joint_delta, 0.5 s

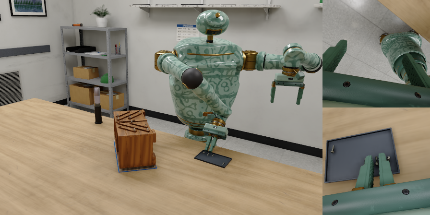R joints 98 -10 -134 106 -158 116 129, 409 -74 29, 55 -47 -68, -65 -76 0, 11. L joints 102 54 -76 112 145 -131 88, 454 250 273, -1 0 -100, -34 -94 0, 100. Torso joints 278. Base. Camera 1535 -492 626, -94 15 -32, 16 99 2

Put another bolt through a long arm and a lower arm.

R479499496467504496501500 L500499500499500500500500 B500500500
